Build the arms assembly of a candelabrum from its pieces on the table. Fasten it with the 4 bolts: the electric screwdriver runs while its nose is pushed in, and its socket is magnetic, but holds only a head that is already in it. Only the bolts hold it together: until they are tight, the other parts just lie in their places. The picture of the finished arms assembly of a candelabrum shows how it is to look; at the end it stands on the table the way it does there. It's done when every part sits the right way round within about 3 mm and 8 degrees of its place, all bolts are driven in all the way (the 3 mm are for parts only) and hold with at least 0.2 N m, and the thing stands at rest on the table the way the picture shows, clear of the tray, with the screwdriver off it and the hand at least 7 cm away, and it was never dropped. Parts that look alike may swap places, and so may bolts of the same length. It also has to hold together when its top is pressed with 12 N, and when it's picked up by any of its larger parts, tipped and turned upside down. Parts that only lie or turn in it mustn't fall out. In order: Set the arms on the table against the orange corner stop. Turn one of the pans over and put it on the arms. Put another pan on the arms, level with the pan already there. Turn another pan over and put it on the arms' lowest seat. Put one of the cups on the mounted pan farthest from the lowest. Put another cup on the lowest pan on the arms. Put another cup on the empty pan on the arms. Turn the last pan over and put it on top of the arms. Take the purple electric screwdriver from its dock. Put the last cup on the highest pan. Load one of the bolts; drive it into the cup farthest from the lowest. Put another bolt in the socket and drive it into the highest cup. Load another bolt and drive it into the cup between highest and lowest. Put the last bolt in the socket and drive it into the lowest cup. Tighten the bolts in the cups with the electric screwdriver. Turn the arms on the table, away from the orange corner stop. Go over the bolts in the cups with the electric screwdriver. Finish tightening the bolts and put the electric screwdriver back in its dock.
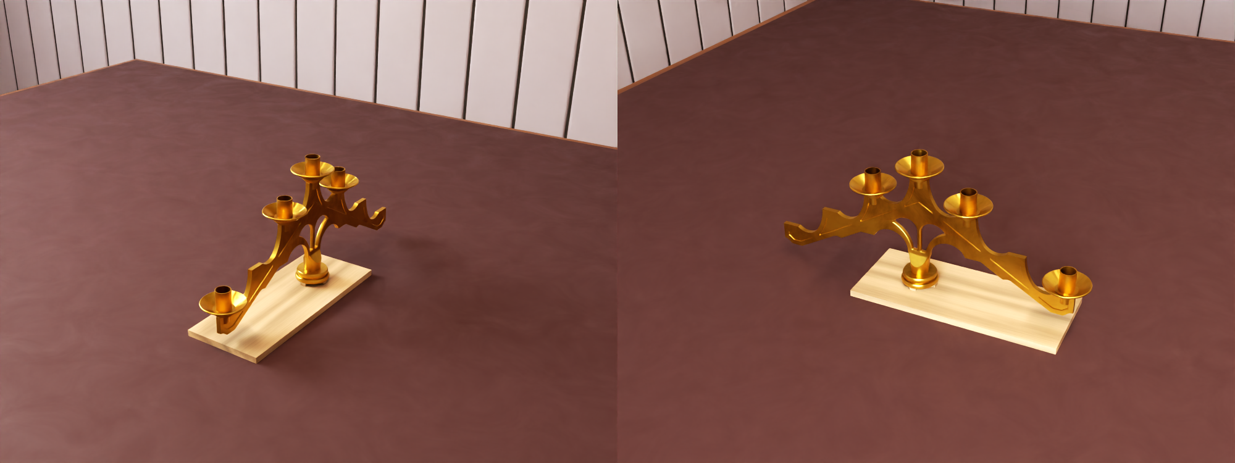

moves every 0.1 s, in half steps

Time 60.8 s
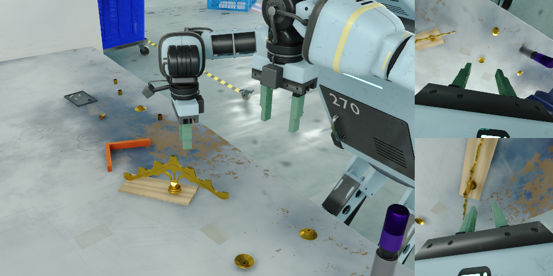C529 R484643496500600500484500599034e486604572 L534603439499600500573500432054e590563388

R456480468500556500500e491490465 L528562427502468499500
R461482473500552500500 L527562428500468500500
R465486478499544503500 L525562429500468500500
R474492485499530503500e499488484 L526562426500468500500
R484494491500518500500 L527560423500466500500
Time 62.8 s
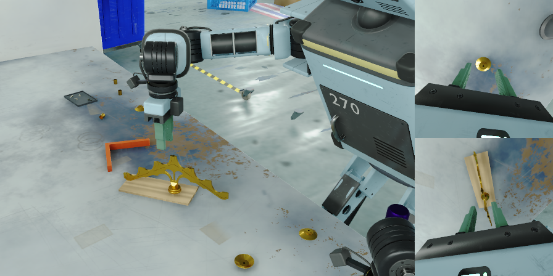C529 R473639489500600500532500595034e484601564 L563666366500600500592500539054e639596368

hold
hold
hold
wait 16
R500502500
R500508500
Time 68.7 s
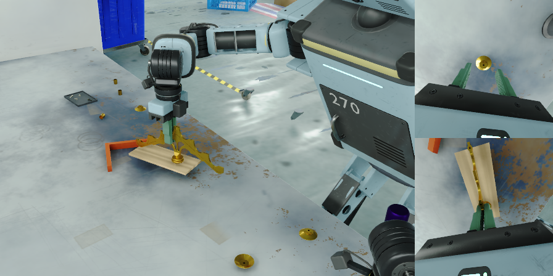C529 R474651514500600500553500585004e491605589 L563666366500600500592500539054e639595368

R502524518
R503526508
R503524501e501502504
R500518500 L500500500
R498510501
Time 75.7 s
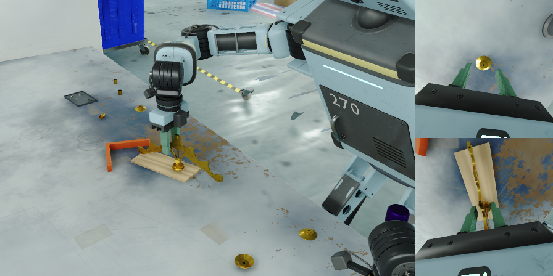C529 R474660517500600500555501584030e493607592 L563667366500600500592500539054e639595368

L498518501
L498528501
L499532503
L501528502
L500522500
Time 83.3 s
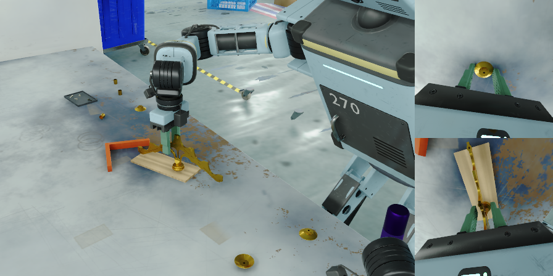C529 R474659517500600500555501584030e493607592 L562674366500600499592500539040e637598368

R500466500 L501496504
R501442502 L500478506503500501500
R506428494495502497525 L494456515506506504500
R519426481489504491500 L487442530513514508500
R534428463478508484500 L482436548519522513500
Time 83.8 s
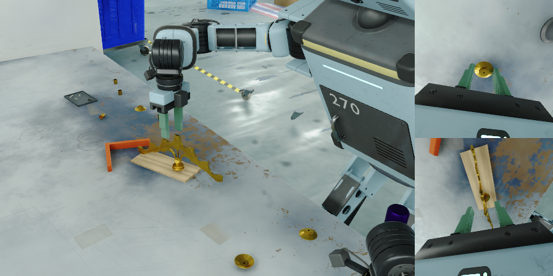C529 R476644516503600495556502583054e492603592 L561666370497600504594502535040e639596368

R549430446467510477500 L477432569525528519500
R559434438461512471500e503490508 L472434581529532524500
R564434432456514468500 L471436583530532528500
R565430428455514466500 L471436583528532528500e509492501
R565428428456512464500 L472432581527532531500
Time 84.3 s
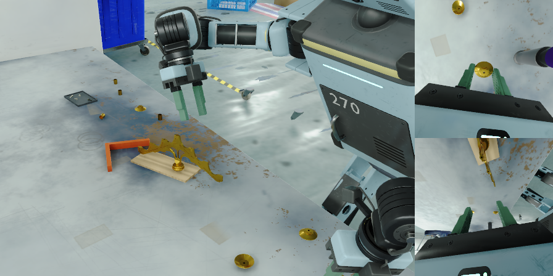C529 R492625499526588459568514572055e493600593 L554648391479592532598519509040e642594368

R562426427456512462500 L470426582526530534500
R562428427458510461500 L470428586525528536500
R560426427458510461500 L469426584523528539500
R558426432457510460500 L474426580523526539500e495498497
R558422432456508458500e493534479 L476426580522524539500
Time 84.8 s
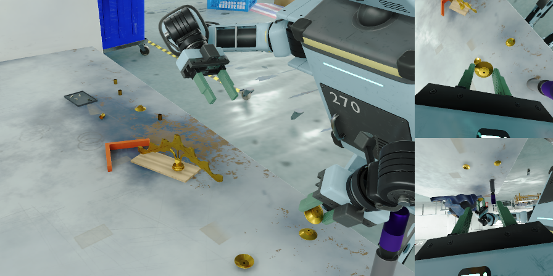C529 R509605480546552428579512559055e492606590 L545627413462572558585552491040e642594368

R560418434459506459500 L475426578520522542500
R559418436460504461500 L473424577519522544500
R554430442462502462500 L473430577519520544500
R542444454468502468500 L473426578519516544500
R528464472480502479500 L476426580518514547500
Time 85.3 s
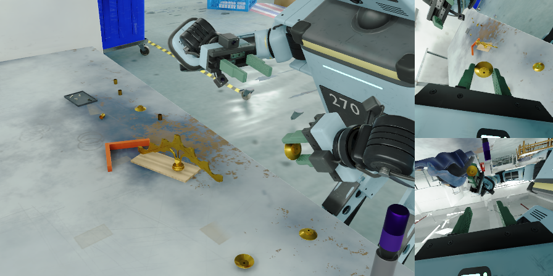C529 R525585465554507416584502554055e490614580 L538607434451542576554583489040e637596368

R514482485490502489500 L478426579516512547500
R506492494494500496500 L475424578516510547500
L475428571518506547500
L480434566515504544500
L485446551511502534500
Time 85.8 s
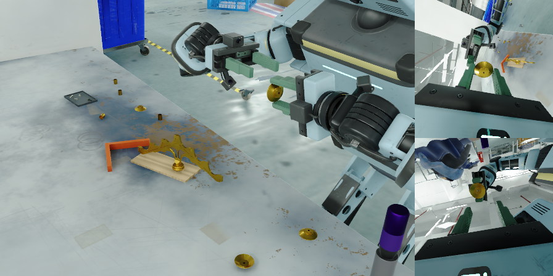C529 R526582463554500416584500554055e490616578 L531587454446509583512599498040e624603369

L491464535508502523500
L494482519504500513500
L498494507
hold
L500500500
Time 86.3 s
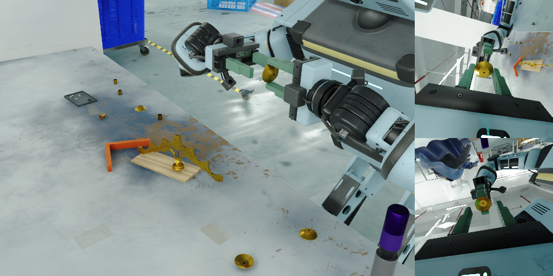C529 R527582463554500416584500554055e490616578 L530582459445499584501600501040e619606371

hold
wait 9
R501500496
R503500491503500501500
R508500485505500503500
R511498482505500503500
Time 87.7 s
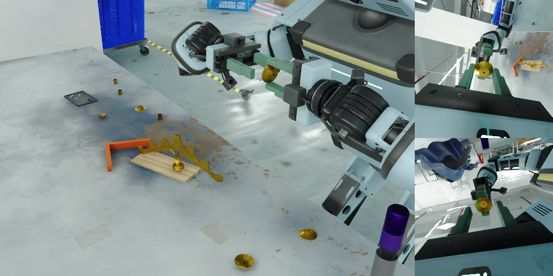C529 R527582462554501416584500554055e489614576 L530582459445499584501600501040e619606371

R509498482
R508500485503502501500
R505500490
R504500494
R501500497
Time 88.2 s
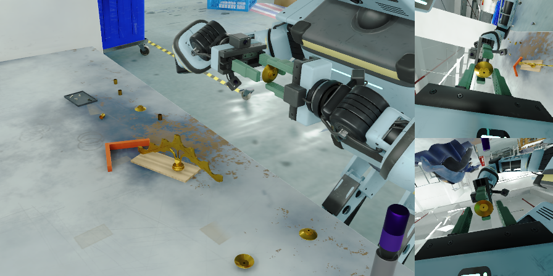C529 R529582458553504416585500553055e487612573 L530582459445499584501600501040e619606371

R500500500500500500481
hold
R500500500
hold
hold
R500500500500500500494
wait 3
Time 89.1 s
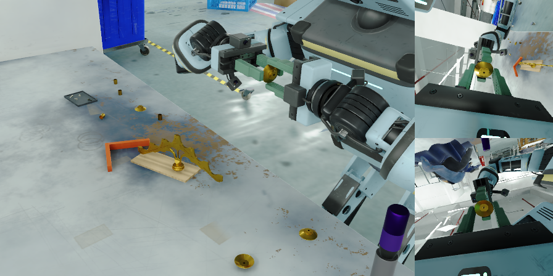C529 R529582457553504416585500553040e487612572 L530582459445499584501600501040e619606371

L500500500500500500515
hold
hold
hold
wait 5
Re507534483 Le497518503
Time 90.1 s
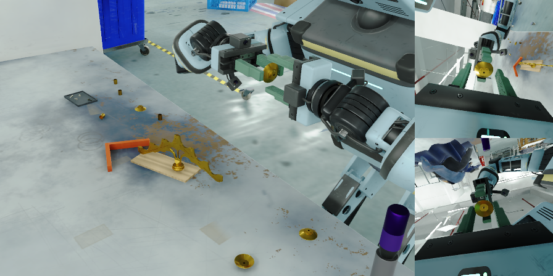C529 R529582458553504416585500553040e487612572 L530582459445499584501600501055e619606371

hold
hold
hold
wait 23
R499500503 L503500495
R495498510 L508500487
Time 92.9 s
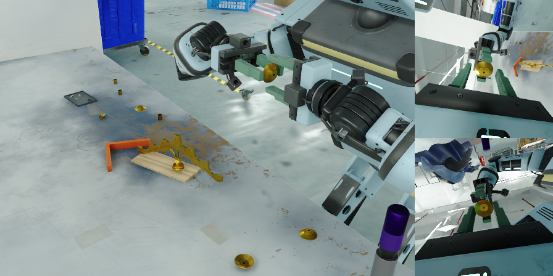C529 R529582458553504416585500553040e488616571 L530582459445499584501600501055e619608371

R484504522501500504500 L518504473497500499500
R472514537508500510500 L529510454492500496500
R461530549516498516500 L534528442482500489500
R452548558525498523500 L534554438468500479500
R443564563529496530500 L534570436455502473500e549452490
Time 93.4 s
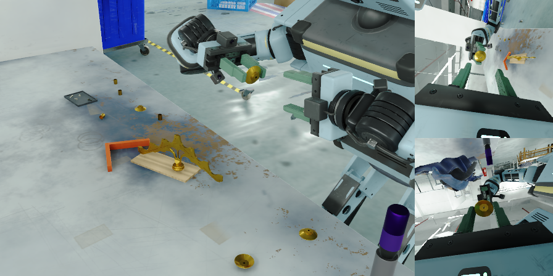C529 R520588468552520417584504554040e490614582 L538588446446516583510599488055e632606369

R441572564533496535500 L529580435447502467500
R439574563535494537500 L527584430444500464500
R437574565537494536500 L528584421442500465500
R435572566537494534500 L530582418442500465500
R432572567537492534500 L530584420439500463500
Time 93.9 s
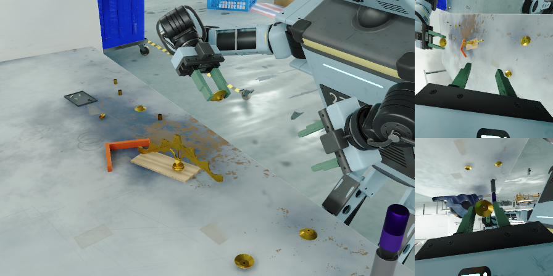C529 R503608486543560432578514561040e493607592 L547611427461569561538572442055e636596368

R430572568539490534500 L533584422439500463500e481476500
R432570569539490534500 L534578419442500465500
R437568570538490532500 L533570422444500466500
R436570568538490532500 L530566427447500467500
R434568566538488532500 L522550440456500475500
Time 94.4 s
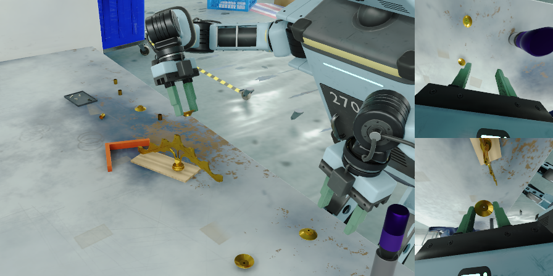C529 R484627504524589462567513573040e494604594 L556631405491598515554518418055e631592368

R430564570539488529500 L515532461472500484500
R434560568539488527500 L510518480484502491500
R441556562536488526500
R455544549530490522500 L500500500497500499500
R470530531520494515500 L500500500
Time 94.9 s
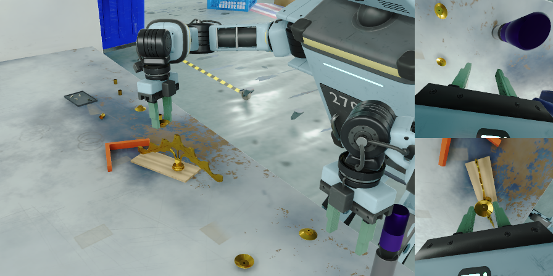C529 R469641520505600493557503582040e494604594 L559636400499600501554501416055e628592368

R484516514511496507500
R493506504505498503500
hold
hold
R502500499
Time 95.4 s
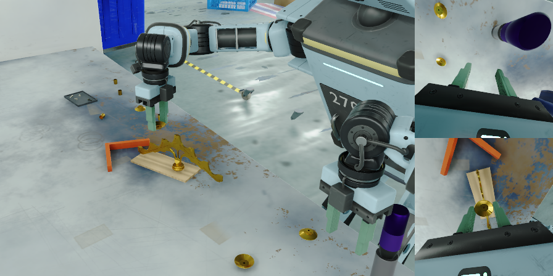C529 R465644523500600500555500584040e493605594 L559636400500600501555501416055e628592368

hold
R500500500
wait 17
R504502499
R507506496
R511512490
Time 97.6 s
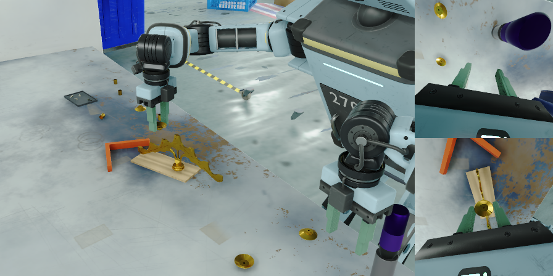C529 R466644523500600500555500583040e493605594 L559636400500600501555501416055e628592368

R516516486
R517518488
R512520492
R507518496
R503514497
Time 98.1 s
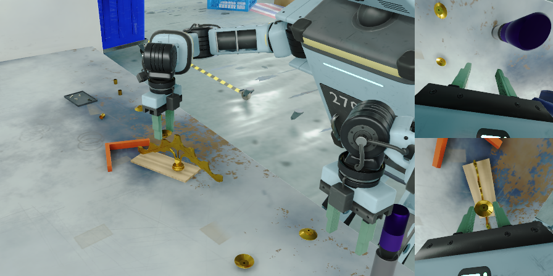C529 R470650520500600500555500584040e493607593 L559636400500600501555501416055e628592368

R500510500
R500506500
hold
hold
R500500500
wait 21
R498502501
R497502499
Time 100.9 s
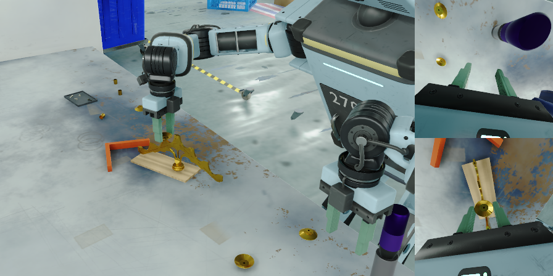C529 R470651520500600500555500584040e494608593 L559636400500600501555501416055e628592368

hold
hold
hold
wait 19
R500502500500500500514
R500502500500500500512
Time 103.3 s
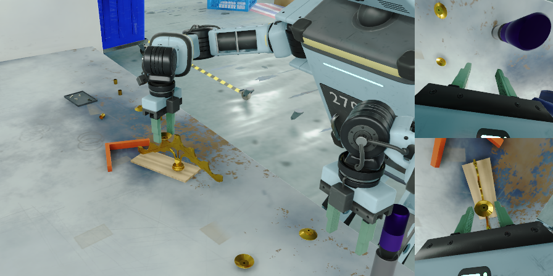C529 R470651520500600500555500584047e493608593 L559636400500600501555501416055e628592368

hold
hold
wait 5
Re503522497
hold
R500502500
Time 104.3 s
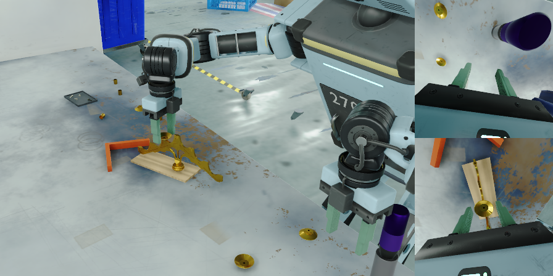C529 R470651520500600500555500584052e494611592 L559636400500600501555501416055e628592368

hold
hold
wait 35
R500496500
R500490500
R500476500
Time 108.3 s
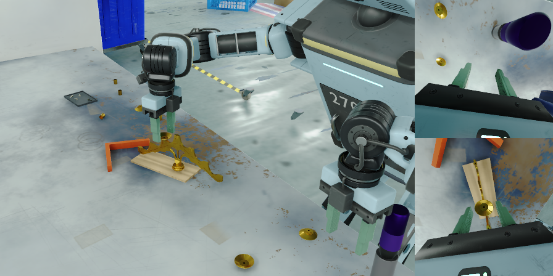C529 R469650520500600500555500584052e494610592 L559636400500600501555501416055e628592368

R501462502
R501452502
R501446502e494470500
R501452502e494464502
R498464501
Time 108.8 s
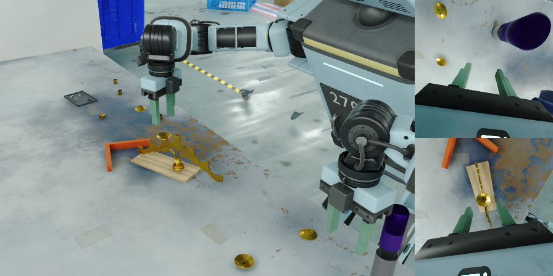C529 R470637521500600500555500583052e492604592 L559636400500600501555501416055e628592368

R497480499e497484499
hold
hold
hold
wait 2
B500498500
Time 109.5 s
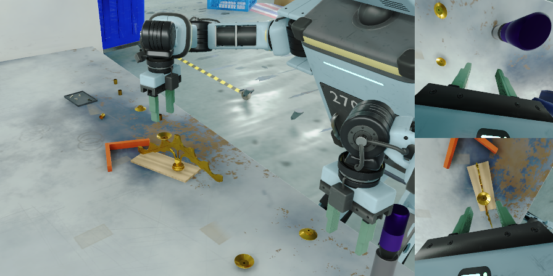C529 R469635520500600500555500584052e492602591 L559636400500600501555501416055e628592368

B500495500
R501500502 B499492500
B499488500
B499485500
B498482500
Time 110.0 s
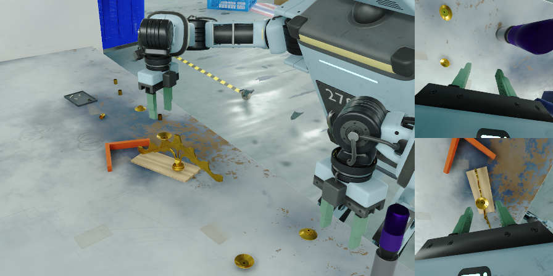C529 R467635525500600500555500584052e489602596 L556636404499600501555501416055e626592373

B498479500
B498476499
B498474499
B498471500
B498469500
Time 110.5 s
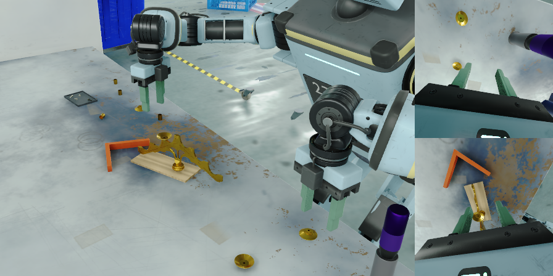C529 R461635537500600500555500583052e483602608 L550636416500600501555501416055e619592385

B497467500
B497466499
B497464499
B497463500
B497462500
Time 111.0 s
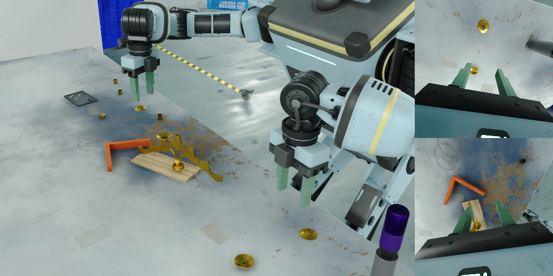C529 R452635554500600500555500583052e474602625 L541636433500600501554501416055e610592402

B497461500
B497461499
B497462499
B497462500
B497463500
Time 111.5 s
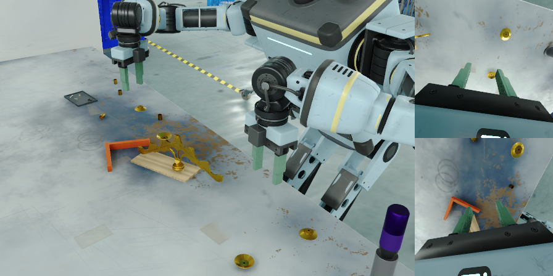C529 R441635573500600500555500583052e464602644 L530636452500600501554501416055e600592421

B497464500
B497465499
B497466500
L500500500 B497468500
B498471500
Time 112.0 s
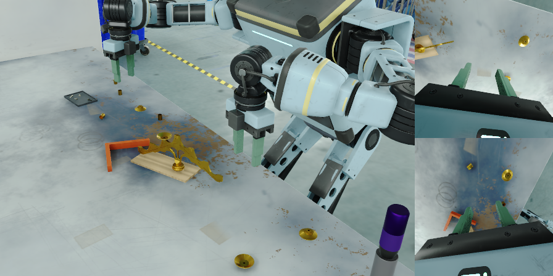C529 R432635591500600500555500583052e455602661 L521636469500600501554501416055e591592438

B498473499
B498476499
B498478500
B499481500
B499484500
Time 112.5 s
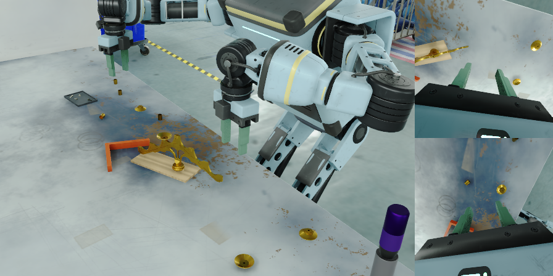C529 R426635602500600500556500583052e449602673 L515636481500600501554501416055e584592449

B499488500
B499491500
B499494500
hold
hold
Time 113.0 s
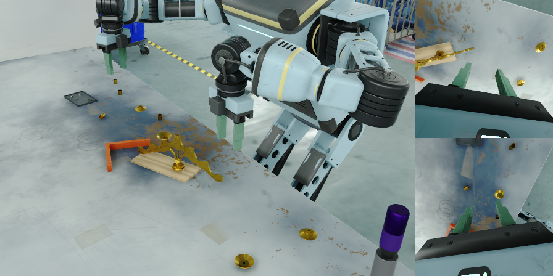C529 R424635606500600500556500583052e447602677 L513636485500600501554501416055e582592453

hold
hold
hold
hold
hold
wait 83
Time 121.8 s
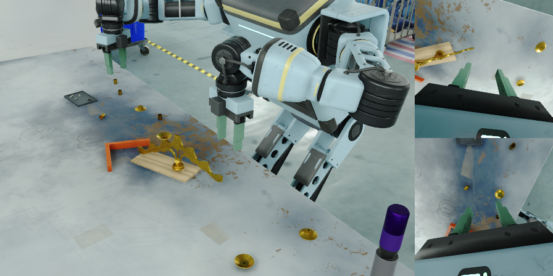C529 R424635606500600500556500583052e447602677 L513636485500600501554501416055e582592453

R503504501500498500503 L501502496
R508512504500494500500 L499506485500498500500
R515528508500488500500 L503514470500494500500
R524550515500478500500 L504526450500492500500
R533568523500470500500 L504534431500488500500
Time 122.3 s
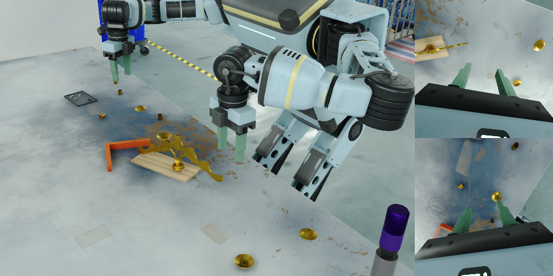C529 R429644609500600500544500590055e449604680 L514640476500600501558501419055e586593453

R540578527500466500500 L503540421500486500500
R545582527500464500500 L503544415500486500500
R546578523498466501500 L504544412500486500500
R538566519497472499500 L508542409498484501500
R525544511499480498500 L508540409498484501500e513504500
